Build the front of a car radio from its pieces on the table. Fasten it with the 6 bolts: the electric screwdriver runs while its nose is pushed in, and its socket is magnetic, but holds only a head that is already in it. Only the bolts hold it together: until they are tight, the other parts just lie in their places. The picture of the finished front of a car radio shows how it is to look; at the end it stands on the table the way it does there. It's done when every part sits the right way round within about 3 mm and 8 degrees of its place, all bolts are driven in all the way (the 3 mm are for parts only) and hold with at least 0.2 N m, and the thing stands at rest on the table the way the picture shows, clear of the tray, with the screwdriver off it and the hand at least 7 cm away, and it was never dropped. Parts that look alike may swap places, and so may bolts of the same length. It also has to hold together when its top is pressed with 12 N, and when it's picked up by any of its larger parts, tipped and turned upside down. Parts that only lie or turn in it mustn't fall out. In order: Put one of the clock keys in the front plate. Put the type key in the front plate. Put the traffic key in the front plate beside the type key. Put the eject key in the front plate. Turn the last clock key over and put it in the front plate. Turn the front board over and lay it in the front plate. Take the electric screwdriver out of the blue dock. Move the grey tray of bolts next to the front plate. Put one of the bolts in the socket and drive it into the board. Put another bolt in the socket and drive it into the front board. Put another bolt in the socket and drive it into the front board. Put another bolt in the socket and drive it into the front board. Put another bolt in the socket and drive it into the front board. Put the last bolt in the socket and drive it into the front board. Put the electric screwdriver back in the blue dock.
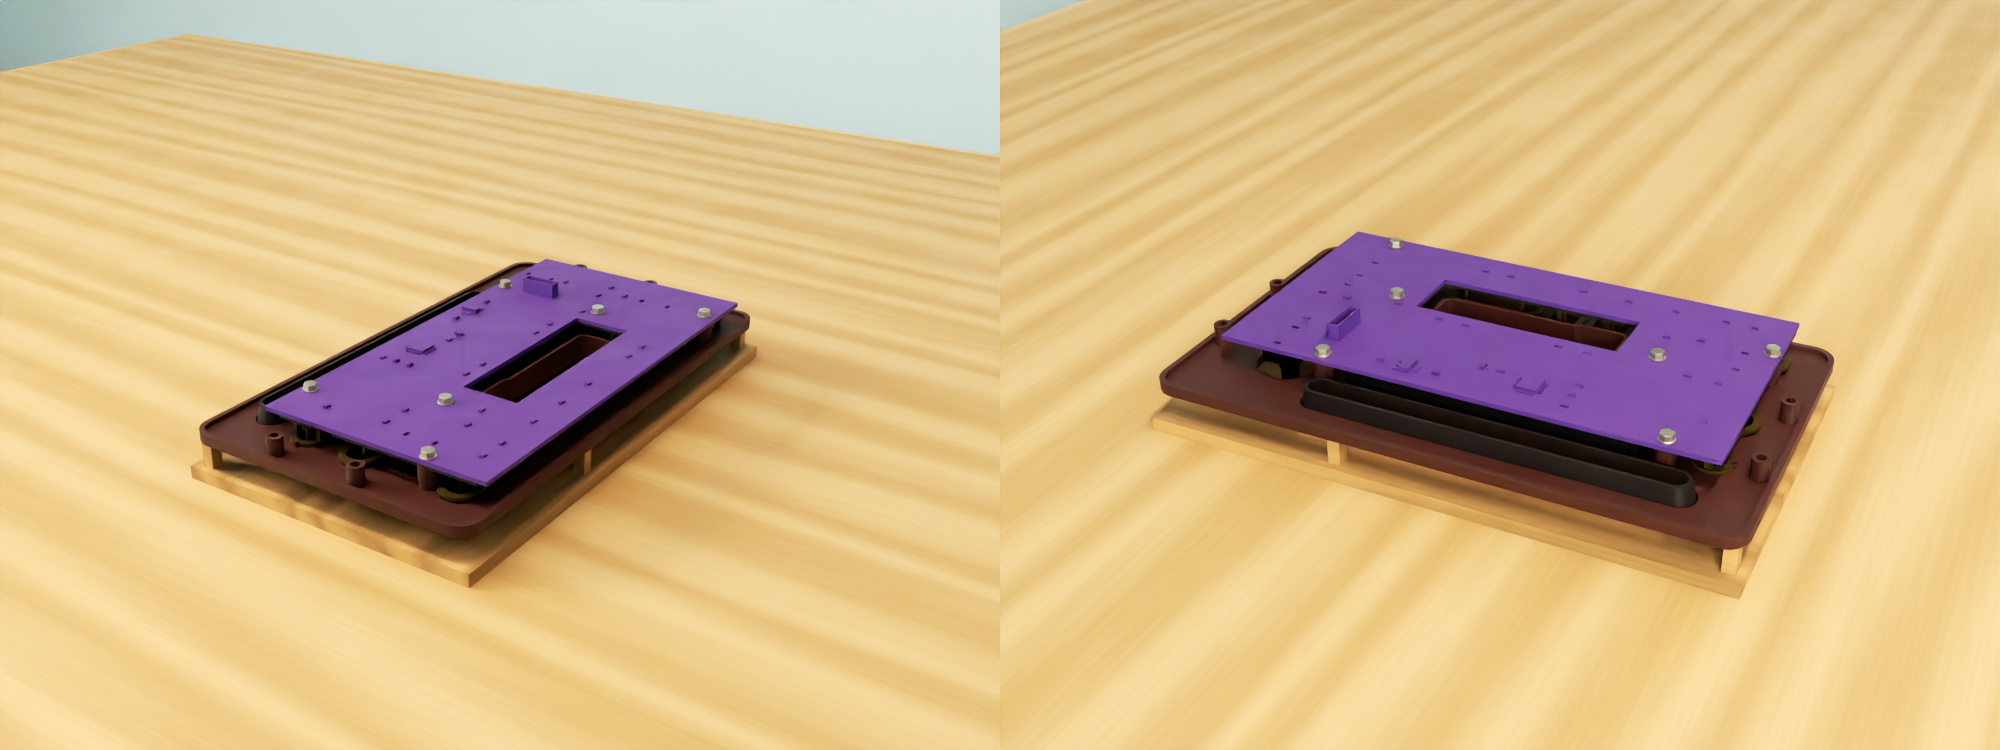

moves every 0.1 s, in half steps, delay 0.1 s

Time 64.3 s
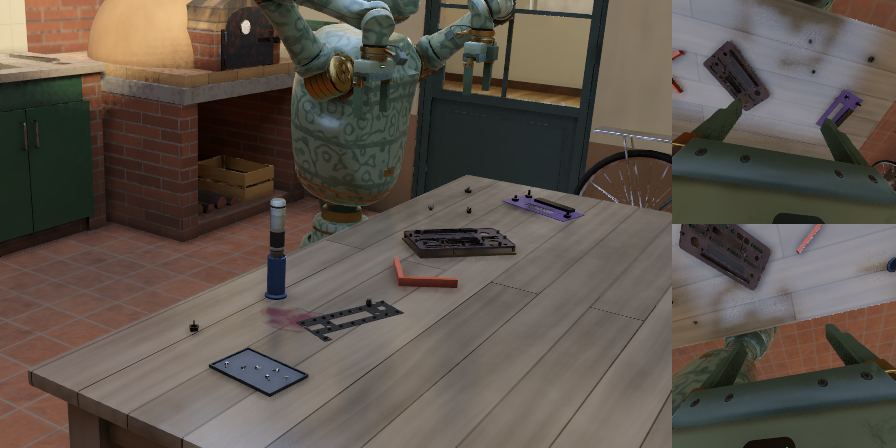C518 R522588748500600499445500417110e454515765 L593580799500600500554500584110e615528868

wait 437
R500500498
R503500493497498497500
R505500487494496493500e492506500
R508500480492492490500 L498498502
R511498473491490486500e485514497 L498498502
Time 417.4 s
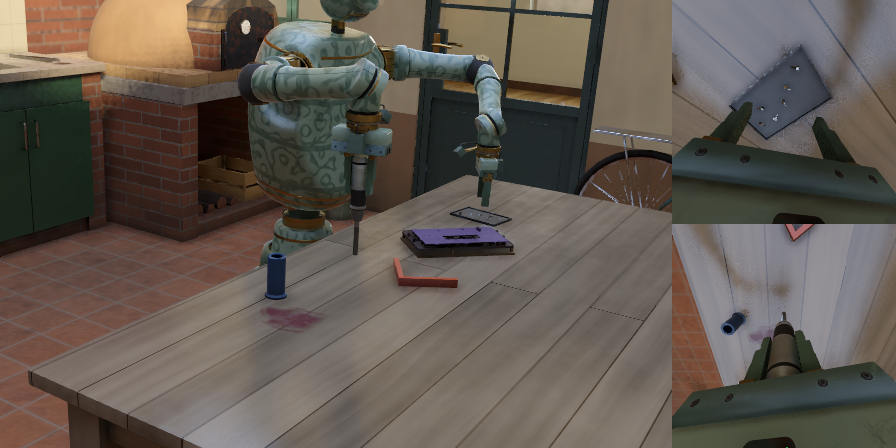C518 R514610649500600500594500467031e459565696 L609660820500600500492500600085e608576887

L499504506500440500500
L501504504500442498495
L501504504500448500500
L501502504500454500495
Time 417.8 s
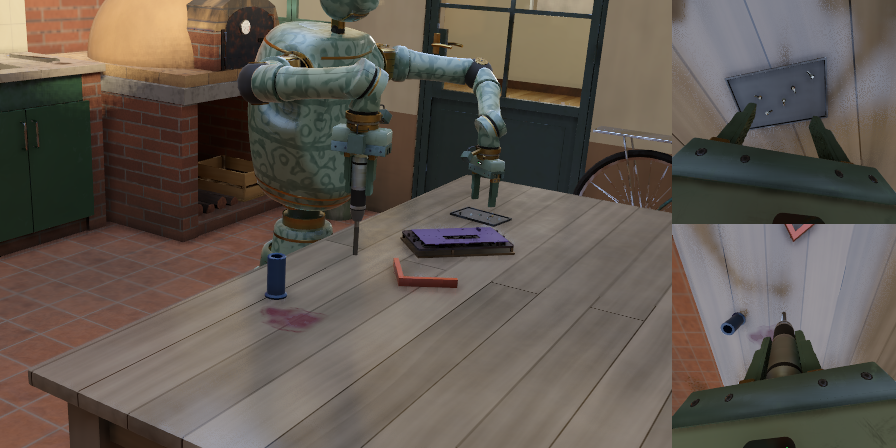C518 R514610649500600500594500467031e459565696 L609661821500600500454500589075e608578888

L501502504500468500500
L500500502500484500495
L500500502500492500500
L500500502500498498495
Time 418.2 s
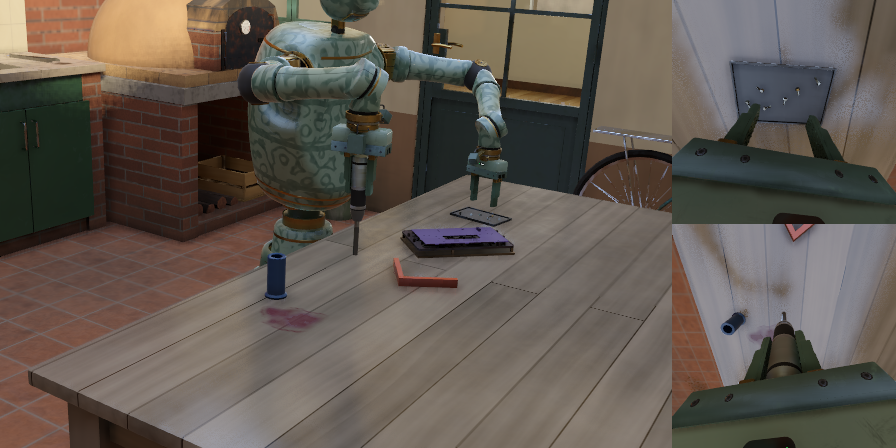C518 R514610649500600500594500467031e459565696 L609662821500600500436500577065e607580889

hold
L498498500500500500495
hold
L500498500500500500495
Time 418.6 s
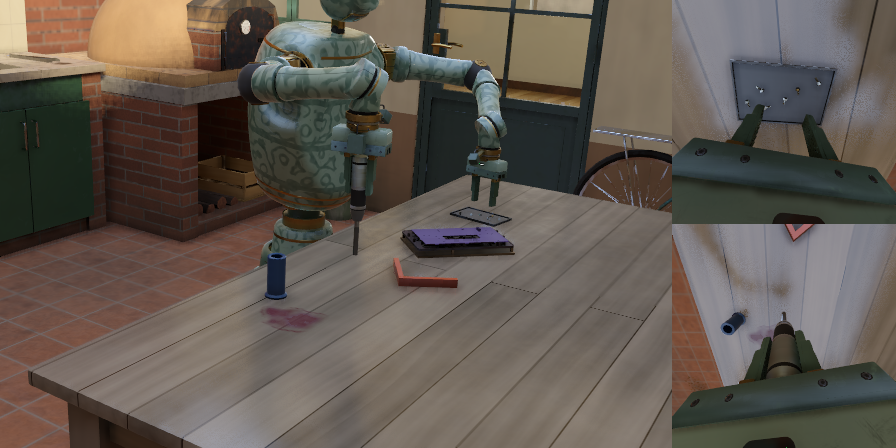C518 R514610649500600500594500467031e459565696 L609662822500600500436500577055e607580889

hold
L498498500500502500495
hold
L500500502500500500495
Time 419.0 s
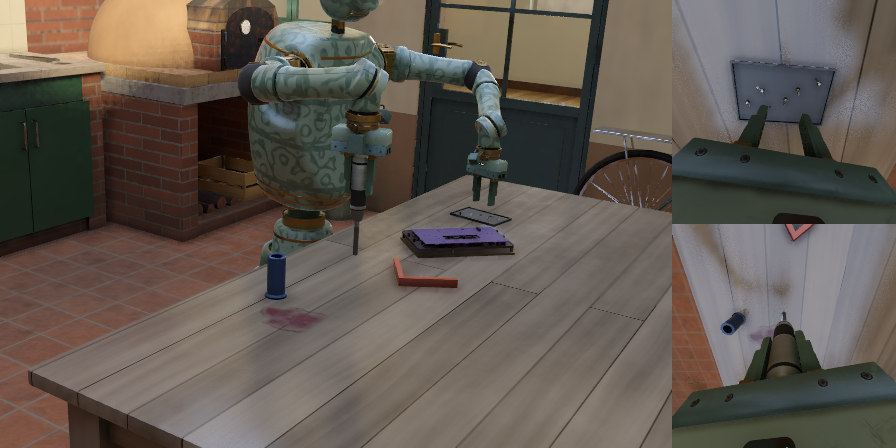C518 R514610649500600500594500467031e459565696 L609661821500600500436500577045e607580889

L500500502
L498500502498500500495
hold
L500498500500500500495
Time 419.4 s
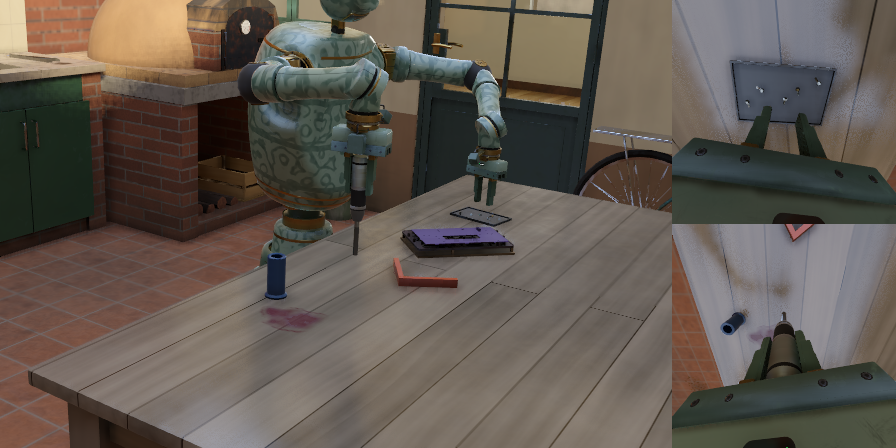C518 R514610649500600500594500467031e459565696 L609662822500600499436500577035e607580889

L500498500
L498500500500500500494
hold
L500498502
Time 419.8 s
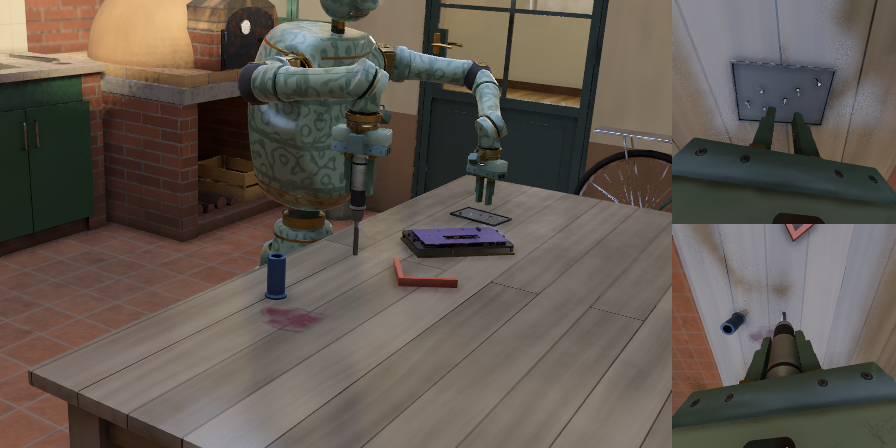C518 R514610649500600500594500467031e459565696 L609662821500600500436500577024e607580889

hold
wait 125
L498502500500500500495
L498508500
L498516500500502500500
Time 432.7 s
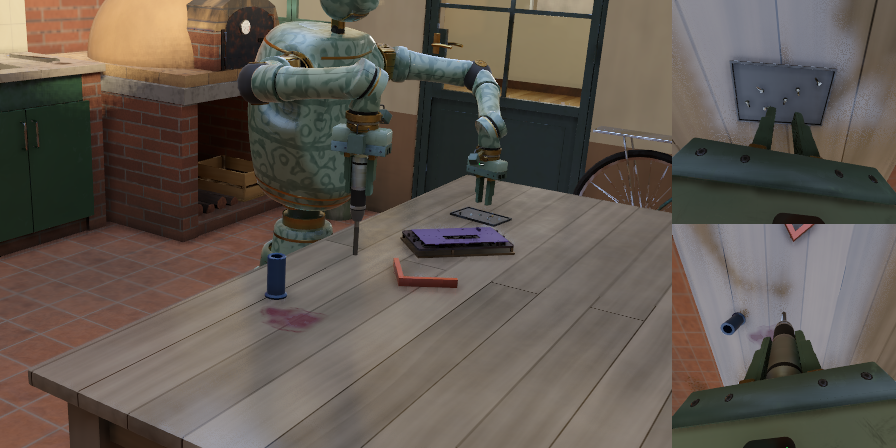C518 R514610649500600500594500467031e459565696 L609662821500600500436500577019e607580889

L498526500500506500495
L498532500
L500526500500502500496
L500518500
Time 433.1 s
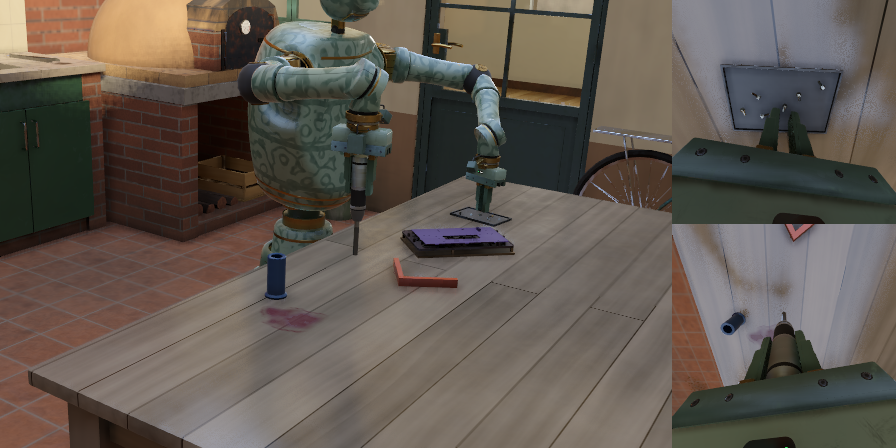C518 R514610649500600500594500467031e459565696 L609668821499600500438500579010e607583888

L500510502
L500504502
L500502502
hold
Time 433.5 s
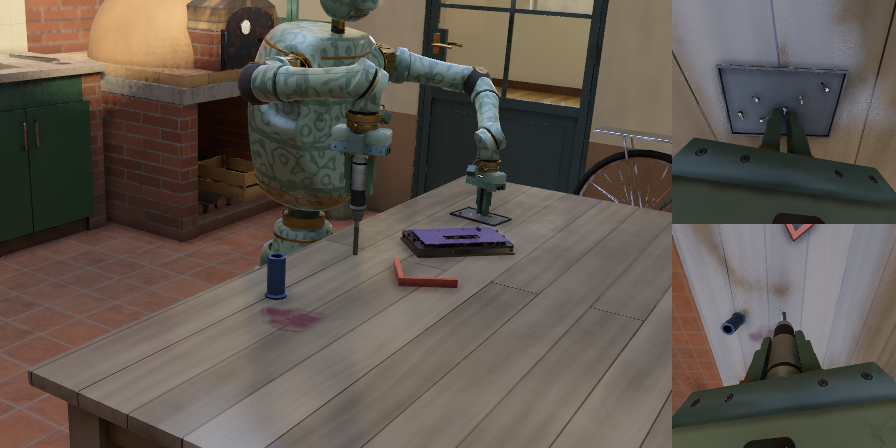C518 R514610649500600500594500467031e459565696 L609670821500600500439500579010e607584887

hold
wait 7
L500498500500502500490
hold
hold
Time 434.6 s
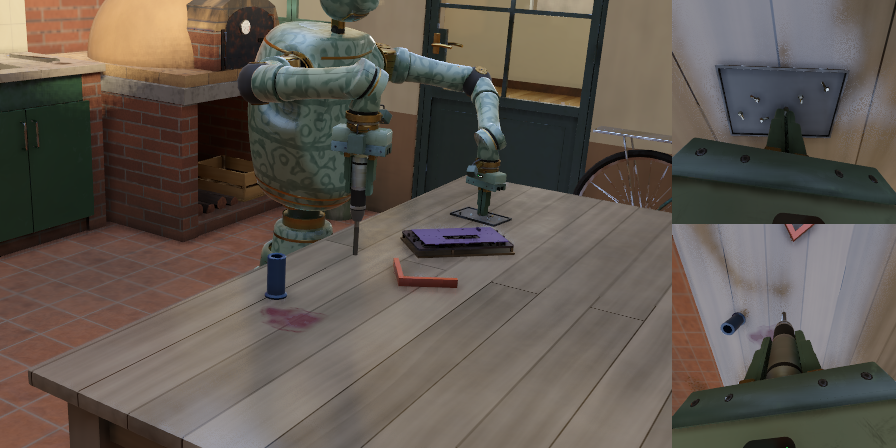C518 R514610649500600500594500467031e459565696 L609670821499600500439500579002e607584887

L498500502
hold
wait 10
R501496504500498500500 L500498500
R503496512500494500500 L500496500
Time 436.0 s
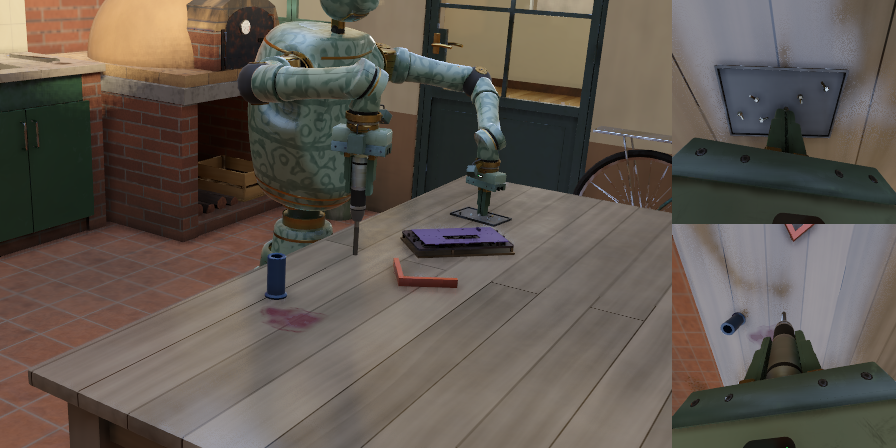C518 R514610649500600500594500467031e459565696 L609670821499600500439500579002e607584887

R509496521500486500500 L500488502
R515494533500476500500 L500474502
R525494550500466500500 L498462498496498501500
R532496565500456500500 L494456493491496504500
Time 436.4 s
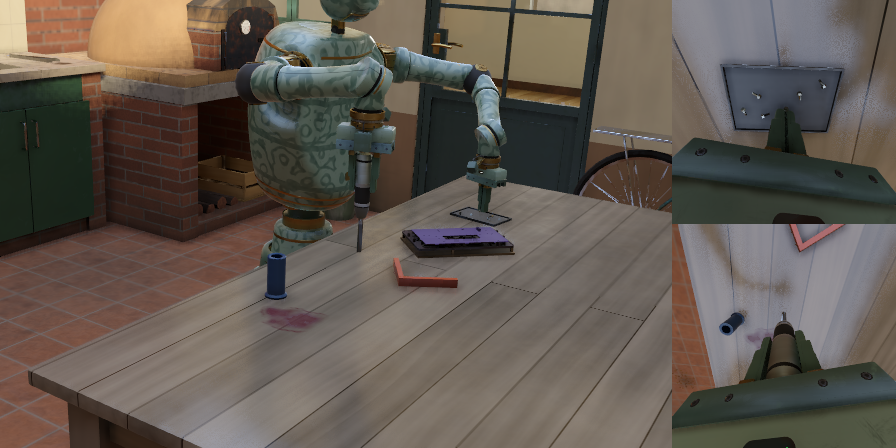C518 R517610655500600500598500480031e457565696 L609666821500600499439500579002e607583888

R539496575500448500500 L487454486483494508500
R542494581502446500500 L478458476474488514500
R543494583502444500500 L472466467463484520500
R545496582502444500500 L466476458455482526500
